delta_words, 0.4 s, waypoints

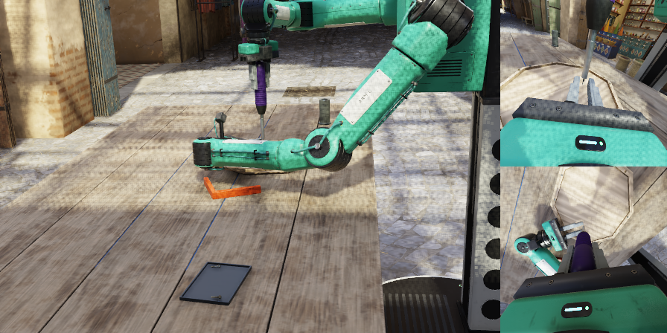R 12 340 1819, 0 100 0, 81 0 58, 33. L 7 515 1810, 74 9 66, 67 0 -75, 16. Base. Camera 589, -2 31 95, 100 5 0

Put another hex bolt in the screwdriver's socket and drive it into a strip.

R right 9 near 4 tipnear 1 tipleft 1 close 10 L left 23 up 12 near 37 tipnear 14 tipleft 18 B500500500
